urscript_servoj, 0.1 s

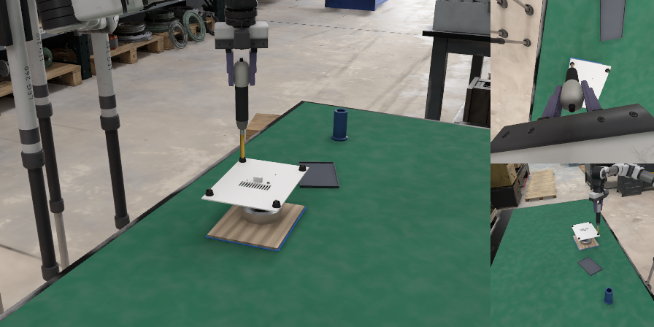R joints 64 100 -79 106 -77 98 -77, 707 -84 292, 0 0 -100, 86 51 0, 34. Torso joints 668. Base. Camera 1331 -1240 670, -43 81 -40, 88 47 -1
servoj([1.1190, 1.7444, -1.3747, 1.8420, -1.3483, 1.7094, -1.3439])
rq_move(175)
set_torso([0.668])
set_base([0.000, 0.000, 0.0000])

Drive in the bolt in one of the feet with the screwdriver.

servoj([1.1184, 1.7450, -1.3763, 1.8416, -1.3532, 1.7082, -1.3447])
rq_move(198)
set_base([0.000, 0.000, -0.0001])
